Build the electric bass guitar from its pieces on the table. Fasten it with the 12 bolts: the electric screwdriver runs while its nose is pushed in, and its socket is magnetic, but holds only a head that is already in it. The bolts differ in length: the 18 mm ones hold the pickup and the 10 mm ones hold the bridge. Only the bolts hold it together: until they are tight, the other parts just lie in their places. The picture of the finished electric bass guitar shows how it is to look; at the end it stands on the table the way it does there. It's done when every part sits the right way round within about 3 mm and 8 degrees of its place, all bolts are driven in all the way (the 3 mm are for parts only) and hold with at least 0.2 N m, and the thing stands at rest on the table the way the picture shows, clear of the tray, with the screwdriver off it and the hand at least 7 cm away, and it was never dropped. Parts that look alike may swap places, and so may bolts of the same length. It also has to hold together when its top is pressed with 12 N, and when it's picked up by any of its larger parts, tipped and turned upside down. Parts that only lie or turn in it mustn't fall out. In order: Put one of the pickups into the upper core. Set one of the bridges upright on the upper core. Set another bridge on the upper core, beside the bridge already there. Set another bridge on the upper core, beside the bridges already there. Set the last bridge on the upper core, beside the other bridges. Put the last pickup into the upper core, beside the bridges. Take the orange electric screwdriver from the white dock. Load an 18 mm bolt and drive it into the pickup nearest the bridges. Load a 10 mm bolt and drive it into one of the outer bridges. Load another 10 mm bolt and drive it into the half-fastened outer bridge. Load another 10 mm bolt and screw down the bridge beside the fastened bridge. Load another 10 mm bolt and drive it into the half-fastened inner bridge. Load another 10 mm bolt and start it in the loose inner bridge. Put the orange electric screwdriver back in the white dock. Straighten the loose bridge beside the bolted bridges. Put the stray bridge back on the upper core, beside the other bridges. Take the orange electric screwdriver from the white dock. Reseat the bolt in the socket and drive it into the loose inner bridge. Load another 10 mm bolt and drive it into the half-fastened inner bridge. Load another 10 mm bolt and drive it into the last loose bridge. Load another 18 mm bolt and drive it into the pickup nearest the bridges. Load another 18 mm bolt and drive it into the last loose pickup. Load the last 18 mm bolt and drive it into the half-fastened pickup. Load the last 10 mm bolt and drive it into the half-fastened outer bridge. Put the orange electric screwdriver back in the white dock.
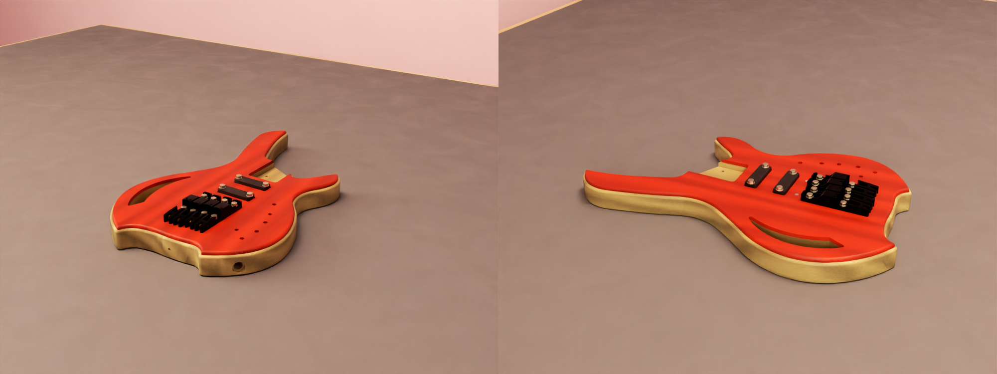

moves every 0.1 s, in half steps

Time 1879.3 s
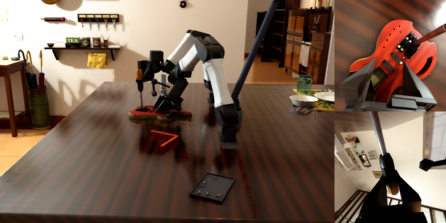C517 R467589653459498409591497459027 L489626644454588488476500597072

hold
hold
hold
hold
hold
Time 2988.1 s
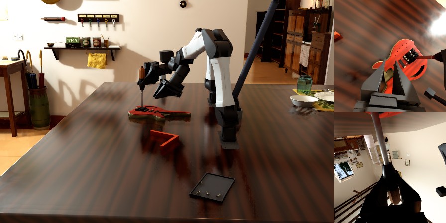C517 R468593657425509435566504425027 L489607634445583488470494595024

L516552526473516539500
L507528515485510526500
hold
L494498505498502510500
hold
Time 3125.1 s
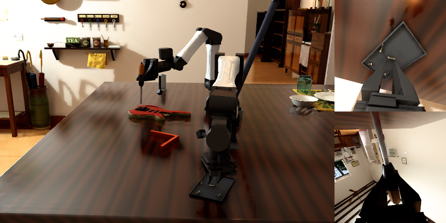C517 R467588657428506431569506428027 L538624469498600496597503523022

L488460489495378511497
L489464485495368511500
L491470482496364512497
L494480484501362513500
L497492483504364512497
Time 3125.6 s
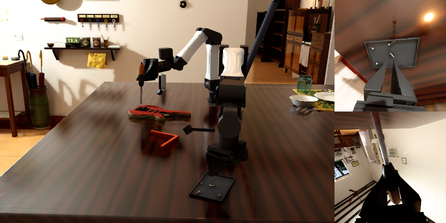C517 R467588657428506431569506428027 L538619469497600493566507575016

L499502487506370512500
L501512488508380510500
L503520492507404507500
L502528497505432506500
L502530497502458504500
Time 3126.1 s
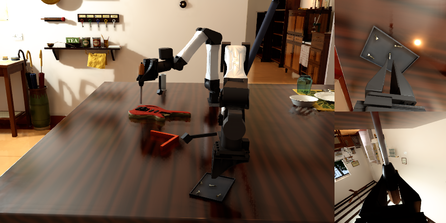C517 R467588657428506431569506428027 L539622470497600498501502600013

L501528496
L498518492
hold
hold
hold
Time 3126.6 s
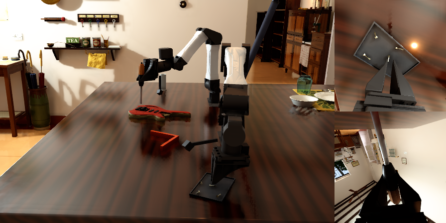C517 R467588657428506431569506428027 L539626470497600499492501600013

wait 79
L498496496499498502500
hold
hold
hold
L497500493
L497502491
L498506489
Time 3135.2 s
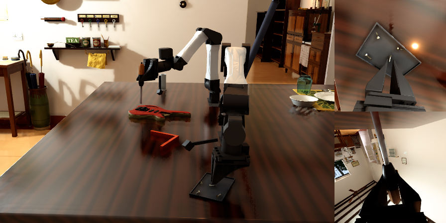C517 R467588657428505431569506428027 L539626469496600497492502600013

L498508489
L498510492
L497510493
L498512496
L499514497
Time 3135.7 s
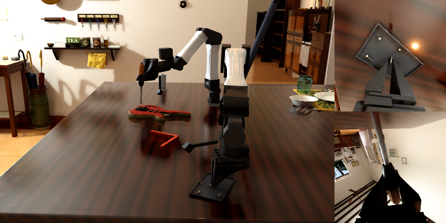C517 R467588657428505431569506428027 L539627469496600498492502600013

L498514499
hold
hold
hold
hold
hold
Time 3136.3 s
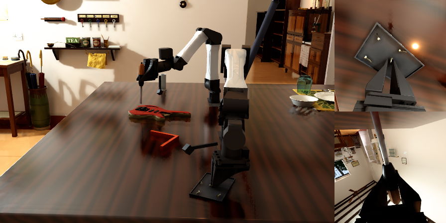C517 R467588657428505431569506428027 L539629469496600497492502600013

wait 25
L498500496
hold
L498500496500500500496
hold
L498502499500500500497
hold
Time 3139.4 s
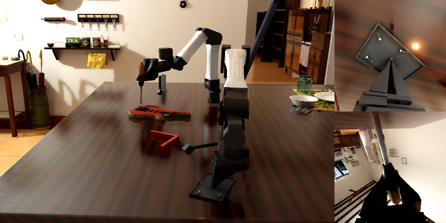C517 R467588657428505431569506428027 L539628468496600497492503600003

L500502500502498501497
hold
hold
L499502502
hold
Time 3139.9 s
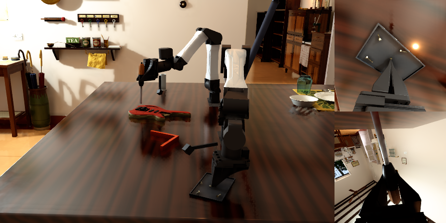C517 R467588657428505431569506428027 L539628468496600497492503600000

hold
hold
L499502502502500501514
hold
hold
